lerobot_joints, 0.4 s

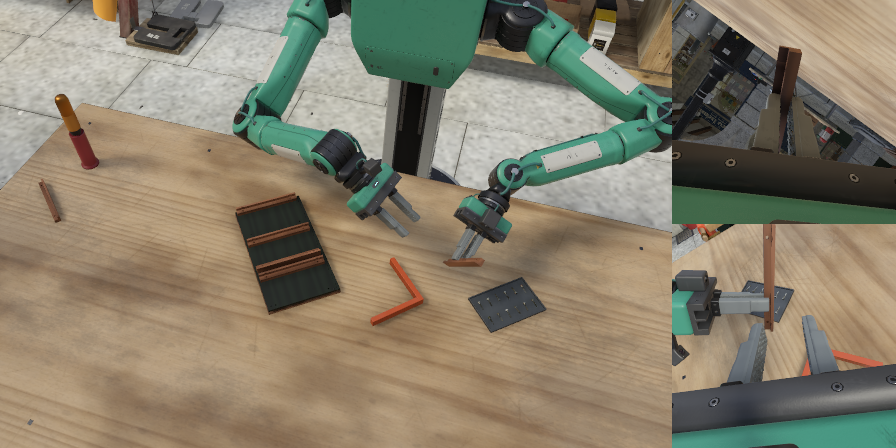R joints 60 12 -49 87 -106 64 -12, 666 116 231, 20 82 -54, 94 -32 -14, 34. L joints 65 62 -83 120 10 -41 103, 651 237 144, 87 -28 -40, 8 89 -45, 8. Torso joints 567. Base. Camera 1413 192 1122, -61 -19 -77, -30 96 0
{"right_j1.pos": 60.1, "right_j2.pos": 12.1, "right_j3.pos": -48.8, "right_j4.pos": 87.4, "right_j5.pos": -105.6, "right_j6.pos": 64.2, "right_j7.pos": -11.6, "right_grip.pos": 30, "left_j1.pos": 65.1, "left_j2.pos": 62.4, "left_j3.pos": -83.1, "left_j4.pos": 119.8, "left_j5.pos": 9.8, "left_j6.pos": -41.4, "left_j7.pos": 103.0, "left_grip.pos": 8, "t1.pos": 567.3, "forward.pos": 0.0, "left.pos": 0.0, "turn_left.pos": 0.0}

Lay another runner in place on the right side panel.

{"right_j1.pos": 60.3, "right_j2.pos": 12.0, "right_j3.pos": -48.8, "right_j4.pos": 87.5, "right_j5.pos": -105.6, "right_j6.pos": 64.3, "right_j7.pos": -11.5, "right_grip.pos": 30, "left_j1.pos": 53.1, "left_j2.pos": 51.1, "left_j3.pos": -76.4, "left_j4.pos": 119.2, "left_j5.pos": -17.9, "left_j6.pos": -48.1, "left_j7.pos": 118.9, "left_grip.pos": 0, "t1.pos": 567.3, "forward.pos": 0.0, "left.pos": 0.1, "turn_left.pos": 0.0}
